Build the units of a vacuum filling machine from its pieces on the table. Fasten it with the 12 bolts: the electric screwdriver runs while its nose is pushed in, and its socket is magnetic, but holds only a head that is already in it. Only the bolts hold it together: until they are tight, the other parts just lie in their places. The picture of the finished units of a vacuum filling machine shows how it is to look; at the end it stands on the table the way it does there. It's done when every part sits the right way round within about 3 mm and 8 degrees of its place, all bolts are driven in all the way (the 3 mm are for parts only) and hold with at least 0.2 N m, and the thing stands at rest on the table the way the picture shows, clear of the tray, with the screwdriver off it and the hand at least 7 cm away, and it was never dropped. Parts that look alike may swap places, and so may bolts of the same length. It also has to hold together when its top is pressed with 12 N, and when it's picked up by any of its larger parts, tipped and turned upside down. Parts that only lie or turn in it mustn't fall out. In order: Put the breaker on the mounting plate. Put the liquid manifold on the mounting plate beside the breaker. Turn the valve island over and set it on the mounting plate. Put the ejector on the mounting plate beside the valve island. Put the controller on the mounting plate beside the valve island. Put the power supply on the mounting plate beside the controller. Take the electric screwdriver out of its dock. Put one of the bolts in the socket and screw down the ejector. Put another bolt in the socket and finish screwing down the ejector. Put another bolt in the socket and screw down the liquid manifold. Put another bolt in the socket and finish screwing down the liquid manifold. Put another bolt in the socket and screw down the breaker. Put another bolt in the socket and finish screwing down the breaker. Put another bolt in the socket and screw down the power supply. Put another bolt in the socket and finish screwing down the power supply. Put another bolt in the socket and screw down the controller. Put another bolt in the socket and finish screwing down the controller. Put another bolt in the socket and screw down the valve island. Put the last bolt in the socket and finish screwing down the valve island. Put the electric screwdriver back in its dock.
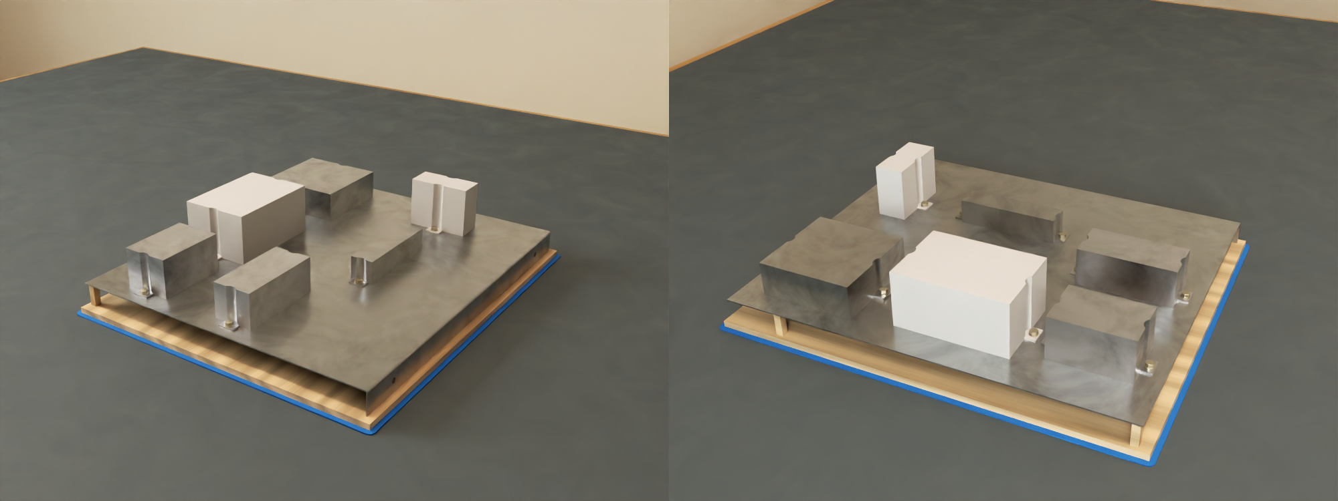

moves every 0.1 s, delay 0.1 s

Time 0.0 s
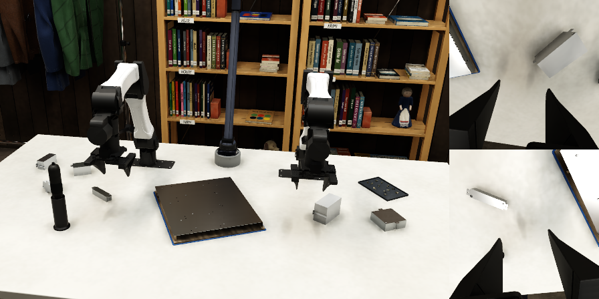C524 R421675583501600500592499462075 L568675564500600500599500487075

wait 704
R494500501500501500500
R487501502501503500500
R474503503501506500500
R462505504502509500495
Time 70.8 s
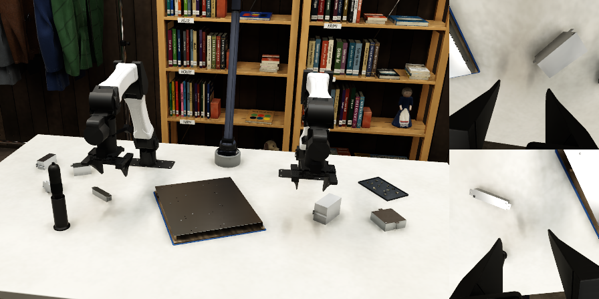C524 R416675584500600501599500483075 L568675564500600500599500487075

R454507507502511499500
R451508509502513499500
R450507513502513499500
R449507515502513499500
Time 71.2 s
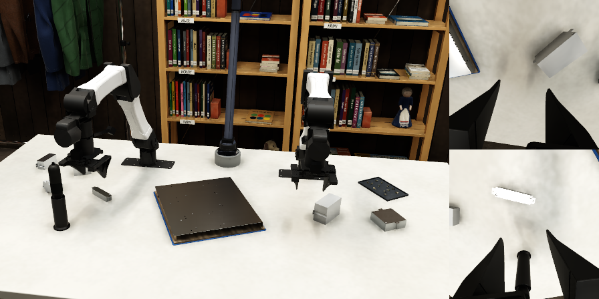C524 R398678586501600503595500468070 L568675564500600500599500487075

R450507519502512499500
R452508523502513499500
R454508526502513498500
R455507528502512498500
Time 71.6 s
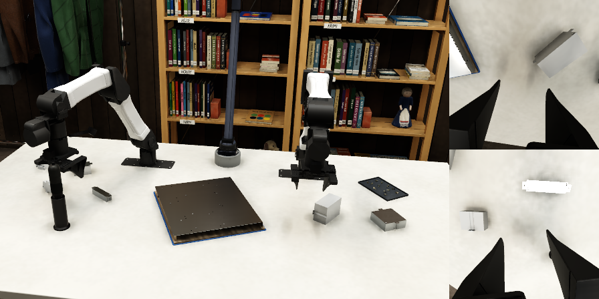C524 R380681594503600505588499452070 L568675564500600500599500487075

R456507530501512498500
R458508531501512499500
R463512530501511499500
R470516527501510499500
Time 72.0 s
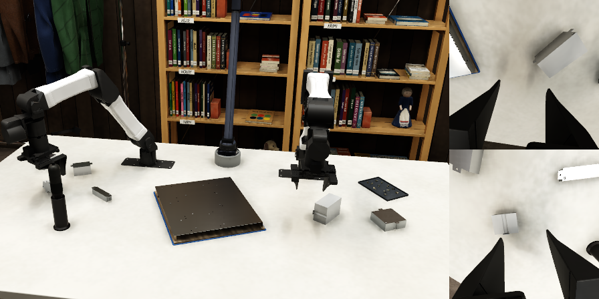C524 R364684605506600506579499439070 L568675564500600500599500487075

R480518519
R491519509500503499500
R497515503
R499511501
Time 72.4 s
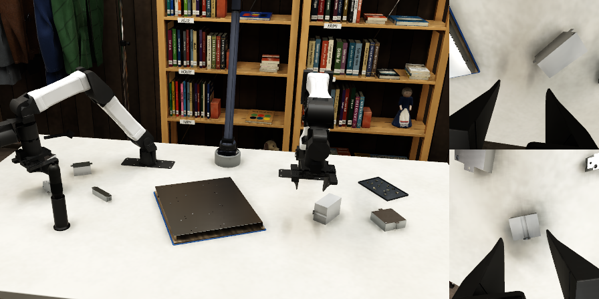C524 R359690610507600506575498434070 L568675564500600500599500487075

hold
hold
hold
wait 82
R500502500
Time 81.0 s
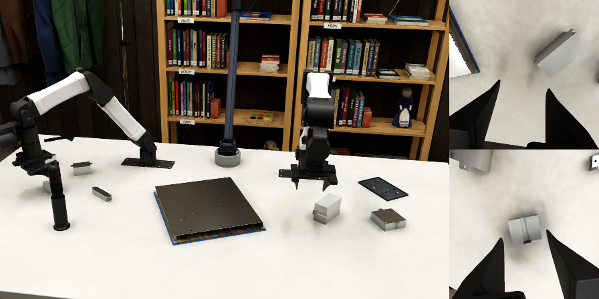C524 R359691610507600506576499434070 L568675564500600500599500487075

R500504499500500500500
R501508499
R501511499500501501500
R501513499
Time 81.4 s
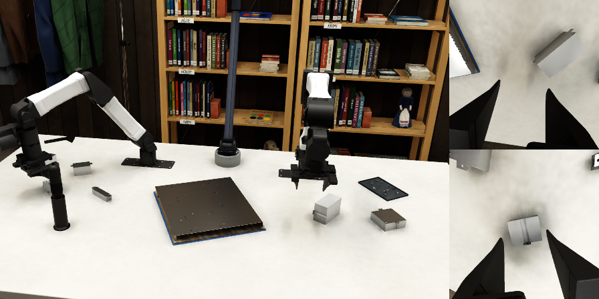C524 R359694609507600506575499434070 L568675564500600500599500487075

R501514499
R500513499
R500513500
R499512501
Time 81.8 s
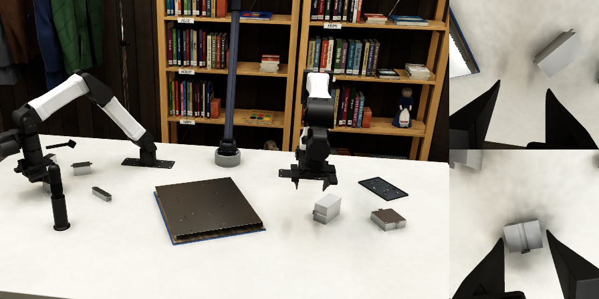C524 R359699609506600506575499434070 L568675564500600500599500487075

R500510501
R500507501
R499505501
hold
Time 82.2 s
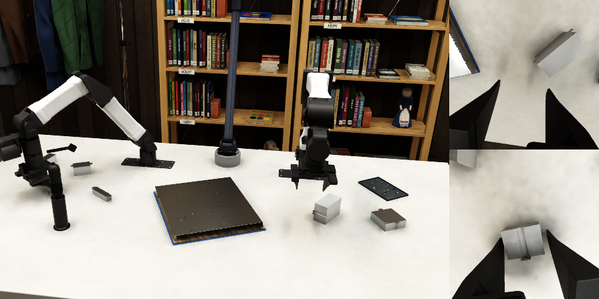C524 R359702610506600506575499434070 L568675564500600500599500487075

hold
R500501501501500500460
R500501501500500500460
R499500500500500500460
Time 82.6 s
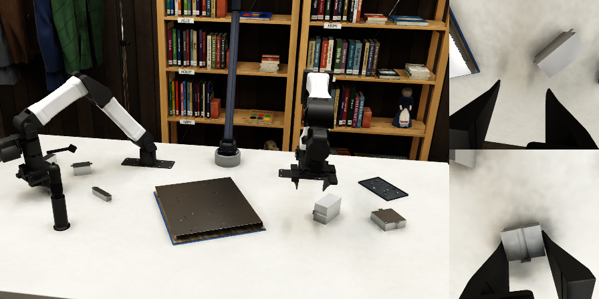C524 R359702610506600506575499434053 L568675564500600500599500487075

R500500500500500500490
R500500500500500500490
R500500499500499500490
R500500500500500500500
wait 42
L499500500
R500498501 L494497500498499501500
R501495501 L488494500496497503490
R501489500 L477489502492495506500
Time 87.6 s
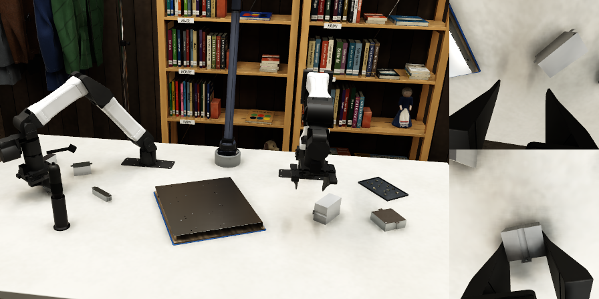C524 R360701610506600506575499434053 L566674564498600498599501489065

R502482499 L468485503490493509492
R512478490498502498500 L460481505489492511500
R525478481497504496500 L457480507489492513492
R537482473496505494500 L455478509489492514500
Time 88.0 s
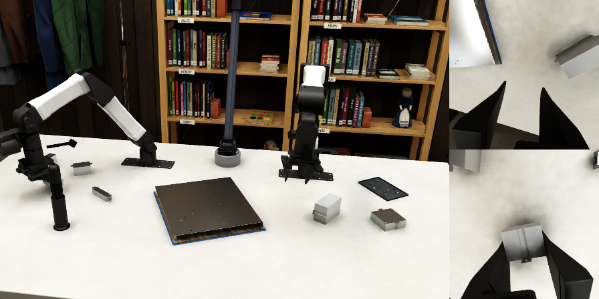C524 R363695606508600504574496433054 L553668565486598483599513497049

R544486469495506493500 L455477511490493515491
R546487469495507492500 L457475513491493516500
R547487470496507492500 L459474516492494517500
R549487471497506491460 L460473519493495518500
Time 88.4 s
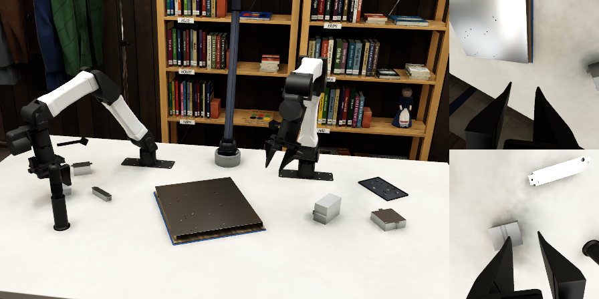C524 R380690595518598497567485427043 L537659570469590469594533503040

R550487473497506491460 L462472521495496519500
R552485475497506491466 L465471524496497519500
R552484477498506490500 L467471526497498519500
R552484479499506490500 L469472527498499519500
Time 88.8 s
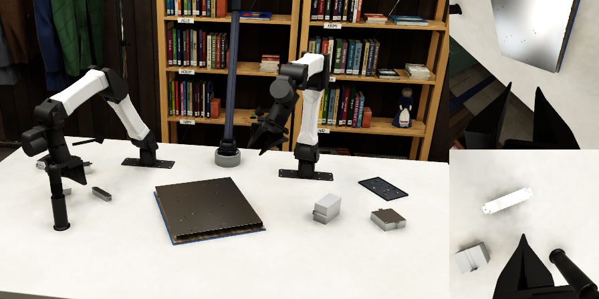C524 R399684585529595491559475423000 L523648578450578462583555504040

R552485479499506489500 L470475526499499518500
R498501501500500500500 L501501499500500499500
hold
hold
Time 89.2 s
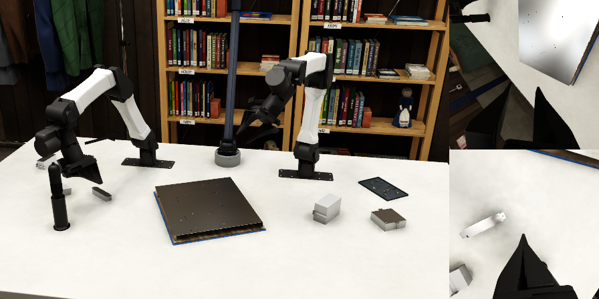C524 R404683583532594491557473422000 L520646581446575462580560504040

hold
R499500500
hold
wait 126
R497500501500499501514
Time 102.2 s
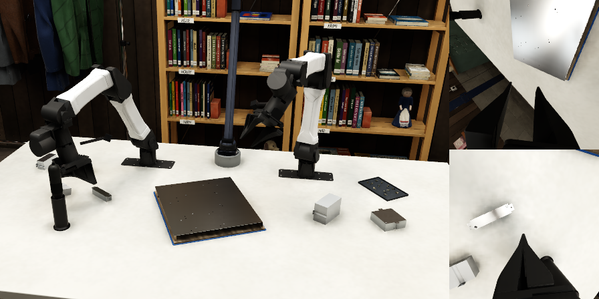C524 R403683584532594490557473422000 L520646580446575462580560504040

R491501504501499502510
R482502508501498504522
R470503513502497507500
R461504517503495509540
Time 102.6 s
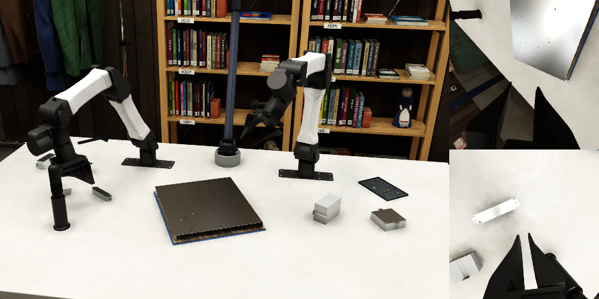C524 R397684586527596492560477423014 L520646580446575462580560504040

R456505520504494510540
R454504523505494510540
R453503526505494510540
R455505527506494509521
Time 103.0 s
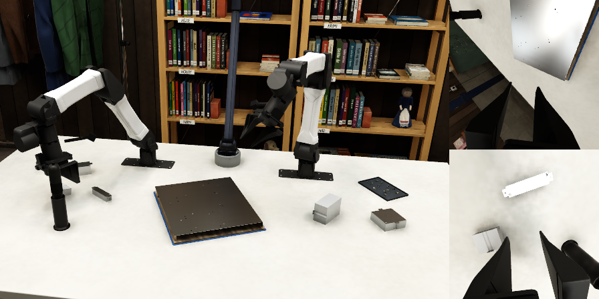C524 R380685594515599499568489427067 L520646580446575462580560504040

R459508527506495508500
R468513522505496506500
R482516513
R493517506
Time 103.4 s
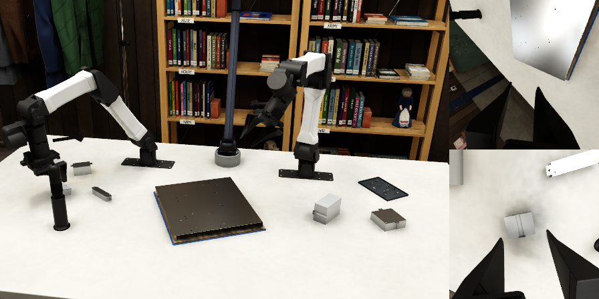C524 R368689602507600505572499430070 L520646580446575462580560504040

R499513502
R501508501
hold
hold
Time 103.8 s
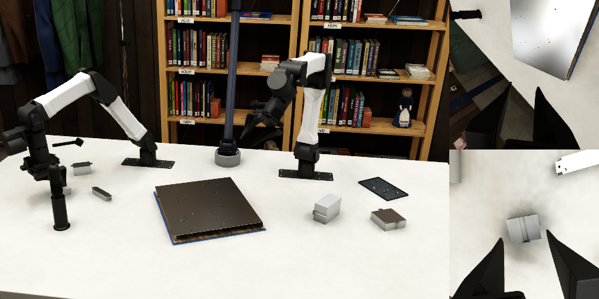C524 R368693602507600506572499430070 L520646580446575462580560504040

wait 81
R499501500
R499502500
R500505500500500500500
R501508500500501500500
R501511501
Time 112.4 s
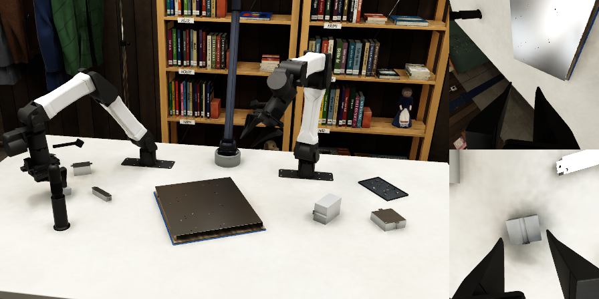C524 R368694602507600505572499430070 L520646580446575462580560504040

R500513501
R500513500
R500513500
R501512500
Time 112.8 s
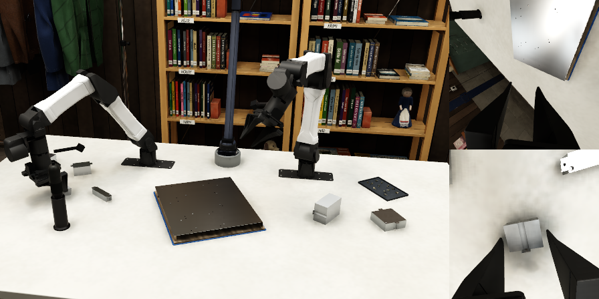C524 R368699603507600506571499430070 L520646580446575462580560504040

R501509501
R500505501
R500503500
hold
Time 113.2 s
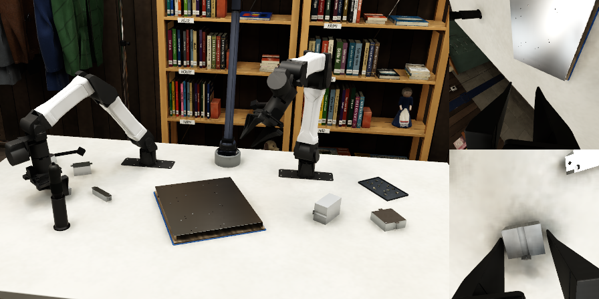C524 R368701603507600506571499430070 L520646580446575462580560504040

hold
R500501500501500500460
R500501500500500500460
R500500500500500500460
R500500500500500500490
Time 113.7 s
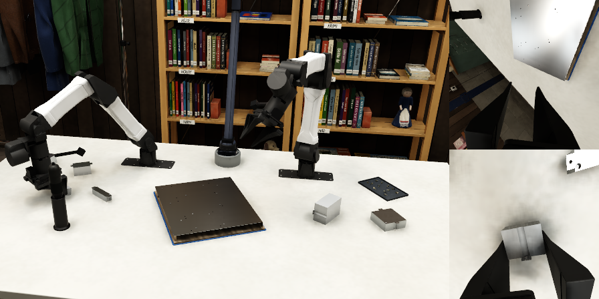C524 R368701603507600506571499430053 L520646580446575462580560504040

R500500500500501500490
R500500500500500500490
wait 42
R500499500 L499499502500500501500
R500496500 L495495506500500504500
R501490500 L489491509500500507500
R502482499 L483490511500500509500
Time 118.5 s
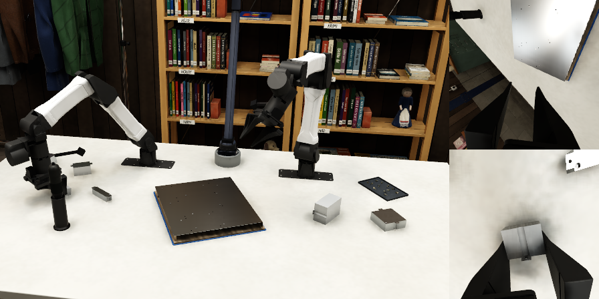C524 R368701603507600506571499430053 L519645582444573461578562504040

R509477495500501499500 L481494509500500508500
R525478485498503496500 L484501503500500505500
R540480477496505493500 L489505499
R548482474495507491500 L494505498
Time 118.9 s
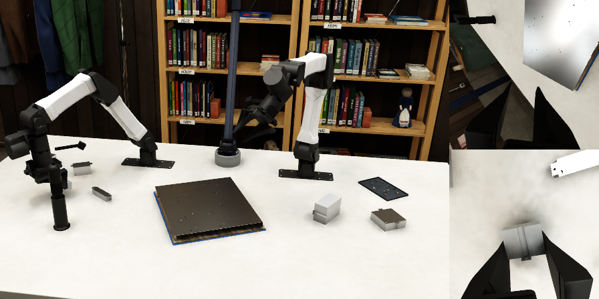C524 R374693599510599504570496428053 L513643584438568462573568504040

R550483475495507491500
R552484476496507490500
R554484477497507490500
R554485478498507489500
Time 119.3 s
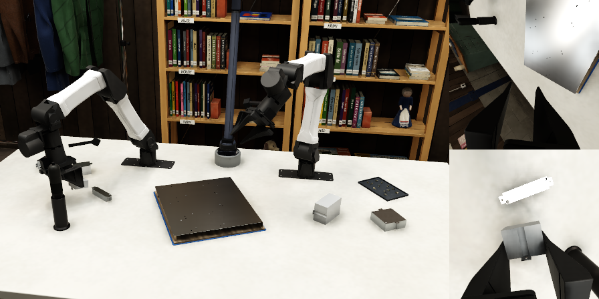C524 R393687590522598496562484423053 L512644584438568462573569503040

R554485480498506489500
R555484482499506488500
R556483483499506488500
R556483483500506488500
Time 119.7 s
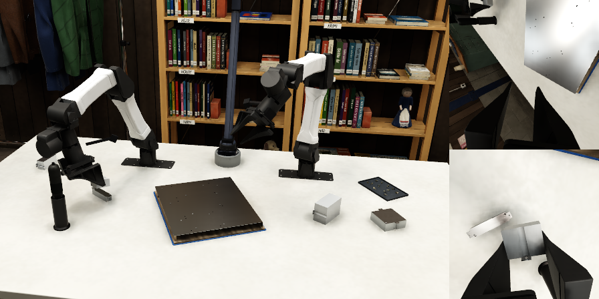C524 R413682582534594492553474419053 L512644584438568462573569503040

R556482484500505488500
R556482485501504487500
R557481486502504487500
R558481487502503487500
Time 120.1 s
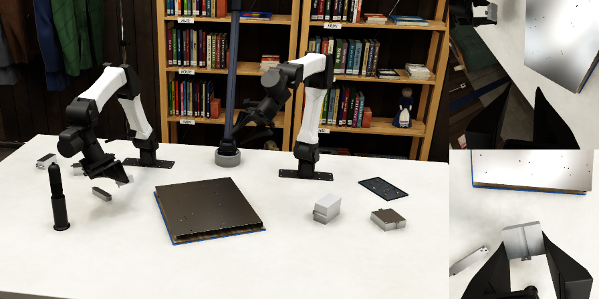C524 R433676577548587490543467416053 L512644584438568462573569503040

R558480488503503487500
R558480489504502486500
R558479491504501486500
R557479493505500486500
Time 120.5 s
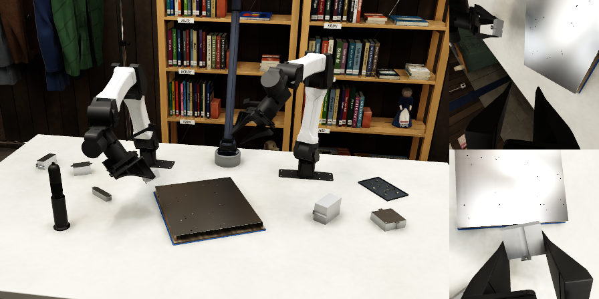C524 R455669572561579492535464413053 L512644584438568462573569503040

R557478494506500487500
R557478497507499487500
R557479500507498487500
R558480504508497486500
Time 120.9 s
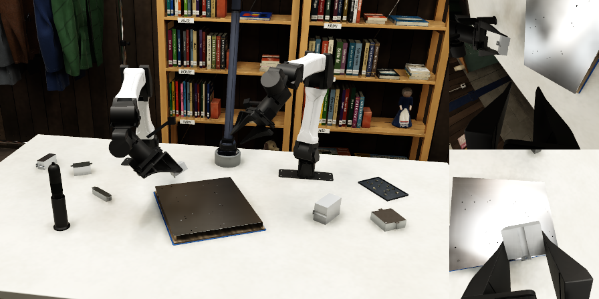C524 R476661571573568499530466411053 L512644584438568462573569503040

R557480507509496487500
R555481509509495488500
R551482510509495489500
R543484510508496490500
